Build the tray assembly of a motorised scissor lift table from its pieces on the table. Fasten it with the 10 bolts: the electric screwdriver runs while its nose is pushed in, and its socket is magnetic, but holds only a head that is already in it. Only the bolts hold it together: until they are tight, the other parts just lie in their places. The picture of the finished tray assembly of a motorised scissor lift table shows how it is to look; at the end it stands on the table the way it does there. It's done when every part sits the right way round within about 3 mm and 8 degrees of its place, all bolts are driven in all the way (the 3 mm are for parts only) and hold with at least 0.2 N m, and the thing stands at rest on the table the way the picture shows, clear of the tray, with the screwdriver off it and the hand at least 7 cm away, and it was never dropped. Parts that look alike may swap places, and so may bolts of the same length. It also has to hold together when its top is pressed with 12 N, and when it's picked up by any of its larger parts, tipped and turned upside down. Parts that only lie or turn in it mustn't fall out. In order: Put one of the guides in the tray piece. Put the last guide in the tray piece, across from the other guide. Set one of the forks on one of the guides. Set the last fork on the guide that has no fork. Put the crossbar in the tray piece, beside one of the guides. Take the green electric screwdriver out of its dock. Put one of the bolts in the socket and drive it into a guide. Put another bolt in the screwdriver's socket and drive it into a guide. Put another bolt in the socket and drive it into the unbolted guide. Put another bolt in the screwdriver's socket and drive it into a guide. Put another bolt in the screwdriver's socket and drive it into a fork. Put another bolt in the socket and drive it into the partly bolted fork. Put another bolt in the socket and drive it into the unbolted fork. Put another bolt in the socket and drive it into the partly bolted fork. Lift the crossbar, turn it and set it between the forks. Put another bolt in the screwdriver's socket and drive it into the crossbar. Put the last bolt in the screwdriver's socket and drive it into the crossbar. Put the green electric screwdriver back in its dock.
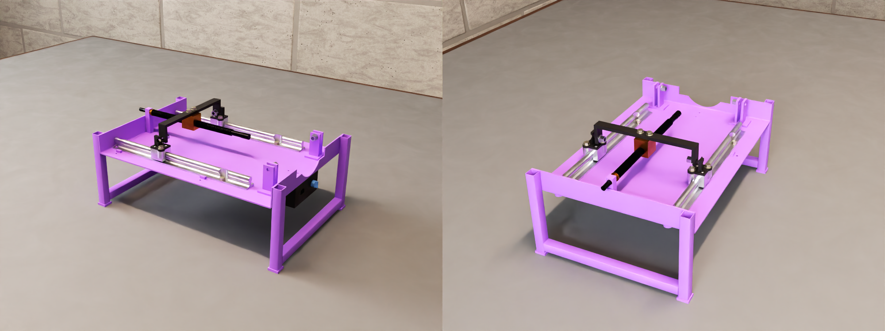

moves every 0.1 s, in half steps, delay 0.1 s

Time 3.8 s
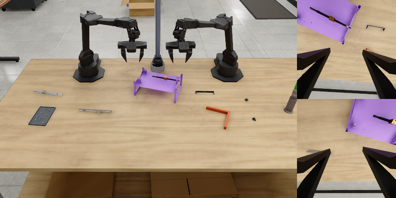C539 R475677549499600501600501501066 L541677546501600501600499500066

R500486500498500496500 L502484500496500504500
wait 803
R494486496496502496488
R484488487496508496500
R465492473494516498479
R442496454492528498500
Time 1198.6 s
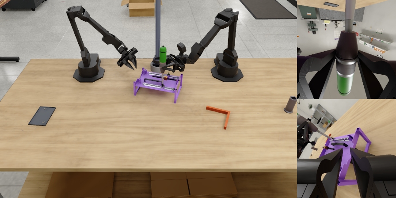C539 R475706574550541423426566487015 L517682543416492446555495416036

L502450500492500510500
L502458500
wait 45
R506490496500502496500 L502454498
R514484488502512492500 L508436496494498510500
R523476475506524488504 L520420491494496510500
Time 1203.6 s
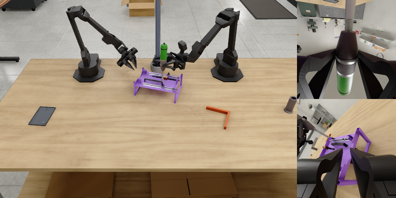C539 R475706574550541423426566488015 L517681543416491446555494416036

R531464459511540480500 L545414478494490510500
R536456447517554473500 L577416463494484512500
R538452439523568467500 L606432448494476510500
R540454439529578463500 L626444442496472508500
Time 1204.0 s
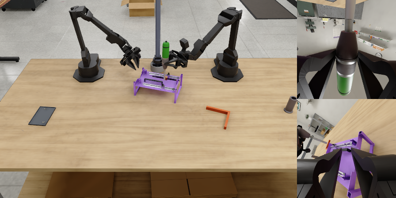C539 R480702568536542417432573508019 L523676540419491442558495419036

R540462443535584463500 L636446445496470508500
R540472451541584465503 L640448453496470506500
R543482463547582464500 L643452461496470506500
R547488474551578464497 L639458469496470506500
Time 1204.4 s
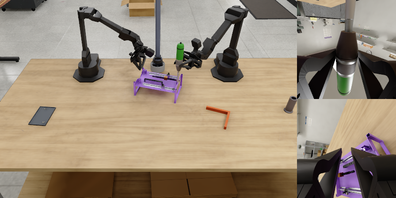C539 R485698560510552415454578543020 L541674531428492431569496428036

R556492488555576466500 L627462480496472506500
R564494500561570466500 L608466488494476506500
R574494509567564466500 L584466495494482506500
R581490515569556466500 L560468498494488506500
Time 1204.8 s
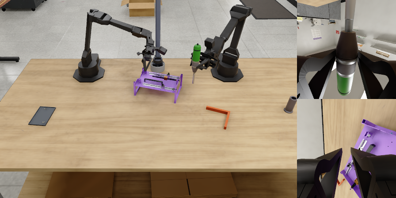C539 R494698558487578439497561579017 L563673526441494420580497441036

R581488517567546466500 L536468501
R573492518559534470500
R554512510545524476500 L506470504
R536530505531514483500 L500470504
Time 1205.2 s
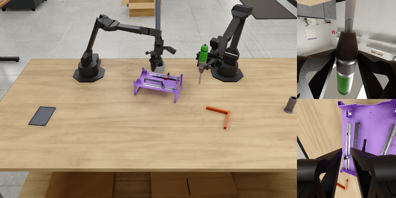C539 R506699560490596474526528592017 L569674526444494417583497444036

R520534497 L500470502
R510522494506504490500
R504510496
R502500498
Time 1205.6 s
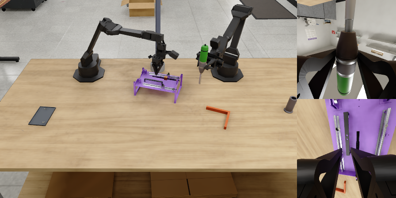C539 R509705560493599484531517593017 L569674526444494417583497444036

R504486498 L500470502492500504500
R504480498498500494500
hold
hold
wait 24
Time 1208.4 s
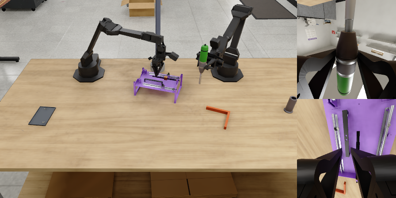C539 R509706560494599484531517593017 L569674526444494417583497444036

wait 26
R504484498
R502502496500500496500
R502518494500502498500
R500530492
R498536488
R498532488
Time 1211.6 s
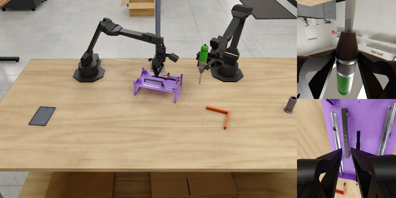C539 R509709560494599484532517593017 L569674526444494417583497444036

R498524490
R500512492
R502500496
R504486498498500496500
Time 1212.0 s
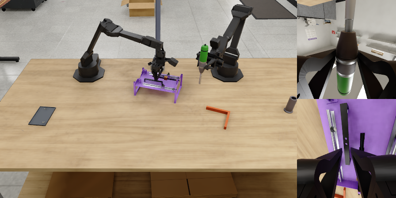C539 R508715558494599485532517593017 L569674526444494417583497444036

R506478498498500494500
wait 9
R506478498498500494483
hold
hold
hold
hold
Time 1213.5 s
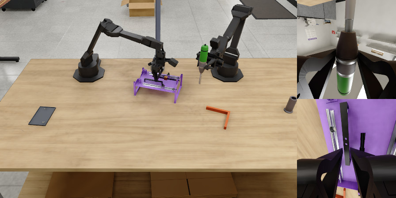C539 R508715558494599485532517593010 L569674526444494417583497444036

hold
hold
hold
hold
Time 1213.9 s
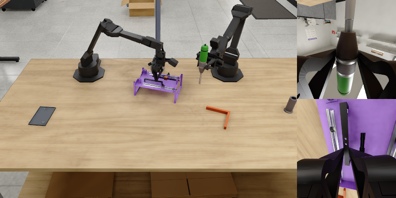C539 R508715558494599485532517593009 L569674526444494417583497444036

hold
hold
hold
hold
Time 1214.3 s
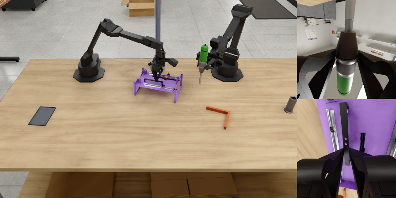C539 R508715558494599485532517593009 L569674526444494417583497444036

hold
hold
hold
hold
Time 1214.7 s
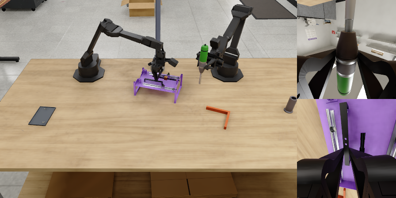C539 R508715558494599485532517593009 L569674526444494417583497444036

hold
hold
hold
hold
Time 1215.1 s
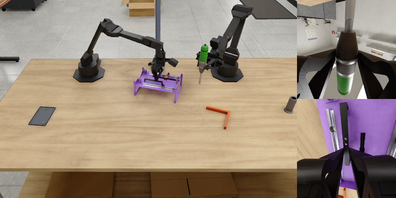C539 R508715558494599485532517593009 L569674526444494417583497444036

hold
hold
hold
hold
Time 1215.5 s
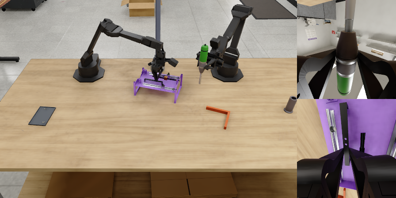C539 R508715558494599485532517593009 L569674526444494417583497444036

hold
hold
hold
hold
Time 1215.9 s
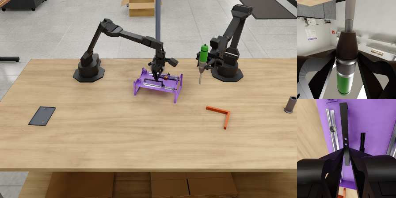C539 R508715558494599485532517593009 L569674526444494417583497444036

hold
hold
hold
hold
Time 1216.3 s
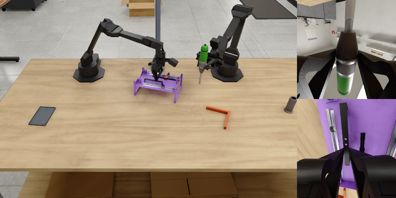C539 R508715558494599485532517593009 L569674526444494417583497444036

hold
hold
hold
hold
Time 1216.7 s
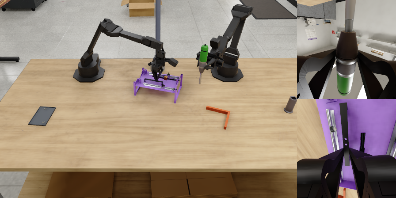C539 R508715558494599485532517593009 L569674526444494417583497444036

hold
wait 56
R506468498
R508446500496500492500
R508422500496498490500
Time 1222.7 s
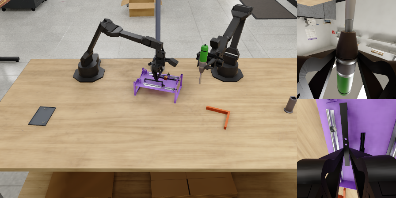C539 R508714558494599485532517593009 L569674526444494417583497444036

R508400504496496490500
R510386506498488490500
R514382510502474494500
R520390511504456496500
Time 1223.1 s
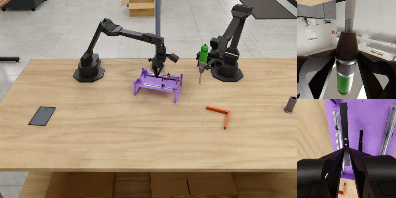C539 R509706559494599485529516594009 L569674526444494417583497444036

R527398515506436496500
R531416517508422496500
R533434519508414496500
R533446521506410494500
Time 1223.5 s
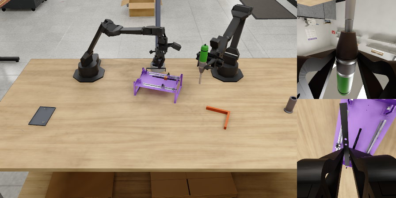C539 R513692561500599489486511598009 L569674526444494417583497444036

R533460521504410492500
R533468521504410490500
R535478521502410490500
R533486519500410488500
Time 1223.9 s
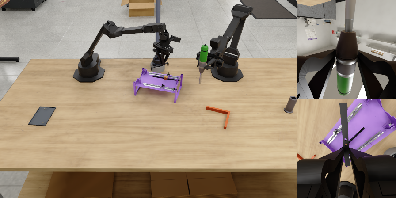C539 R518689564507600494438509578009 L569674526444494417583497444036

R529490519498414486500
R527500519495422482500
R521516517495438484500
R516520513495456484500
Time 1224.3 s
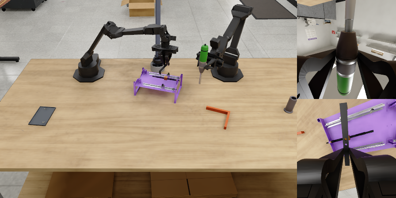C539 R522694566512599498410512542009 L569674526444494417583497444036

R510518508496474486500
R506516504
R504510504
R502498504498498490500
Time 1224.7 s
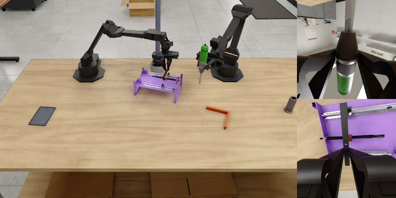C539 R523704567514599499406514532009 L569674526444494417583497444036

R502482502
R502472502
R504468500498500492500
R504468498
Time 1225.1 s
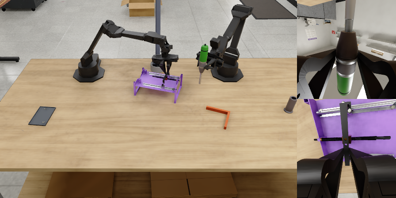C539 R523707567515599500406514531009 L569673526444494417583497444036

hold
hold
R504468498
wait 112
R504476498498500496500
R506482496500500498500
R506486496502500502500
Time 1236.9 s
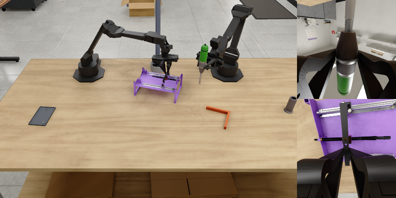C539 R523706567515599500406514531009 L569673526444494417583497444036

R506490496502500504500
R504490496502500504500
R504486496502500504500
R504486496502500502500
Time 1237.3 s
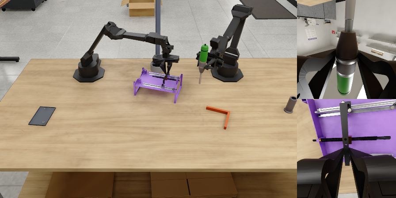C539 R524708567510599502405509531009 L569673526444494417583497444036

R502486496502500502500
hold
hold
R504476498
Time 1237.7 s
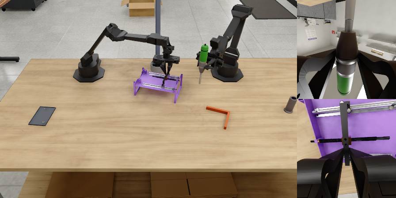C539 R523708567507600503405506531009 L569673526444494417583497444036

R504470500
R504470500498498494500
hold
R504476500
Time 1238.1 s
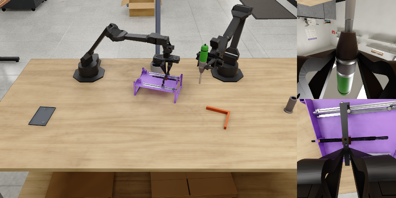C539 R523707567507600503405506531009 L569673526444494417583497444036

R504476500498500494500
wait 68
R502482500498500496500
R502492500500498498500
R500498502500498500500
R500500502
R500492500
R500480500498500496500
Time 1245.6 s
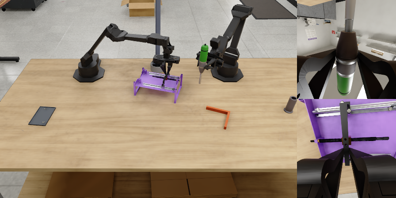C539 R523708567507600503405505530009 L569673526444494417583497444036

R502472500498500494500
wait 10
R502474500
R502476500
hold
R504476502
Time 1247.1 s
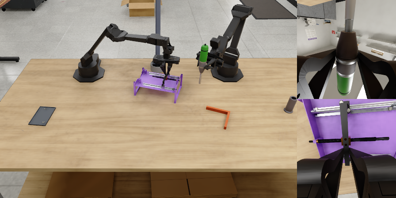C539 R523709567506600503405505530009 L569673526444494417583497444036

R504474502500502494500
hold
R502478502
R502480502500500496500
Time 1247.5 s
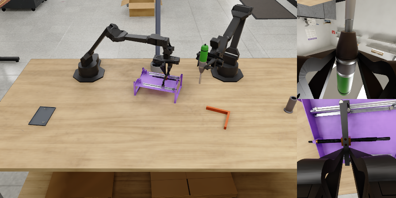C539 R523709567506600503405505531009 L569673526444494417583497444036

R502482502
hold
hold
hold
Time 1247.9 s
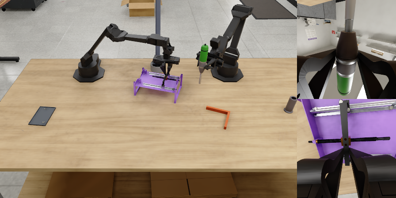C539 R523709567506600503405505531009 L569673526444494417583497444036

hold
hold
hold
hold
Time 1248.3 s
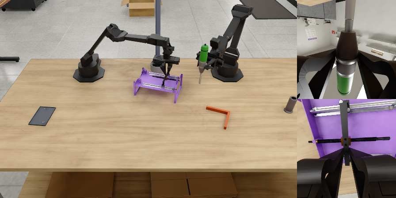C539 R523709567506600503405505531009 L569673526444494417583497444036

hold
hold
hold
hold
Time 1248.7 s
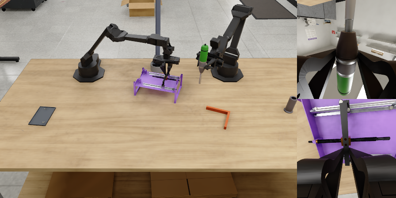C539 R523709567506600503405505531009 L569673526444494417583497444036

hold
hold
hold
hold
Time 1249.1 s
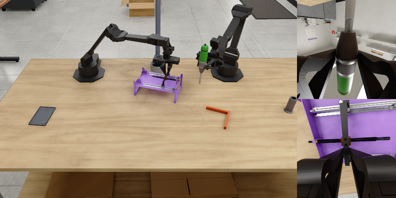C539 R523709567506600503405505531009 L569673526444494417583497444036

hold
hold
hold
hold
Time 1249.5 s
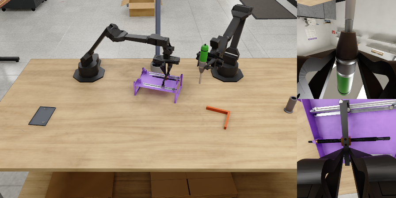C539 R523709567506600503405505531009 L569673526444494417583497444036

hold
hold
hold
hold
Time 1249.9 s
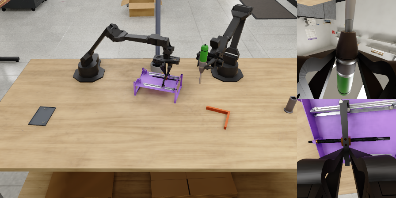C539 R523709567506600504405505531009 L569673526444494417583497444036

hold
hold
hold
hold
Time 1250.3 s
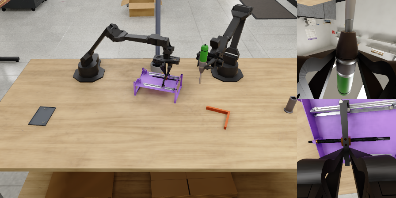C539 R523709567506600504405505531009 L569673526444494417583497444036

hold
hold
hold
hold
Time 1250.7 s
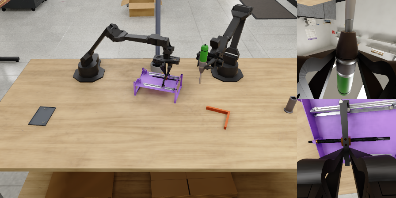C539 R523709567506600504405505531009 L569673526444494417583497444036

hold
hold
hold
hold
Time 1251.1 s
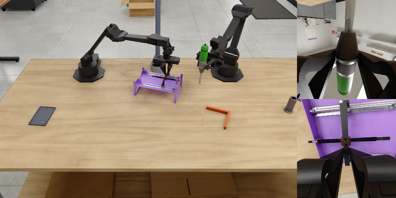C539 R523709567506600504405505531009 L569673526444494417583497444036

hold
hold
hold
hold
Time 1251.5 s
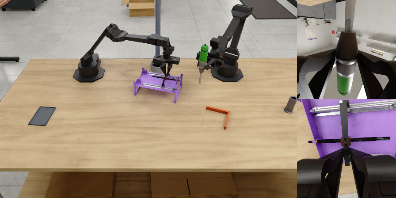C539 R523709567506600504405505531009 L569673526444494417583497444036

hold
hold
hold
hold
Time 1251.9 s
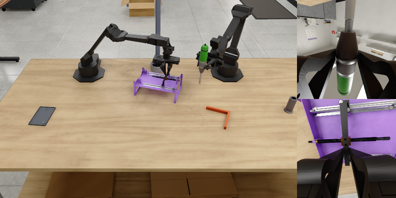C539 R523709567506600504405505531009 L569673526444494417583497444036

hold
hold
hold
hold
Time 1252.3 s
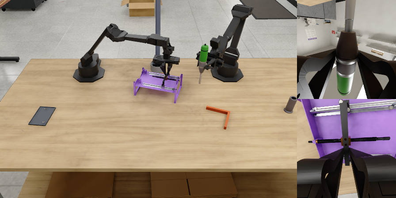C539 R523709567506600504405505531009 L569673526444494417583497444036

hold
hold
hold
hold
